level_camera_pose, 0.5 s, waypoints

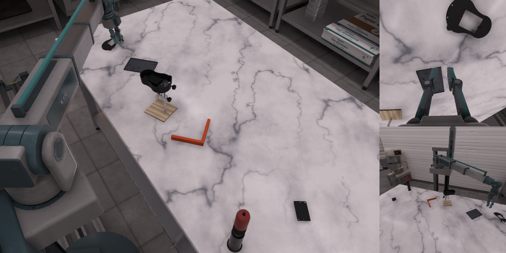R -354 860 1298, 12 99 11, 31 -14 94, 20. Base. Camera 972, 0 76 65, 100 0 0
R411715574512599511531486594020 B500500500

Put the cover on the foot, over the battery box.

R397726599513598514565481574020
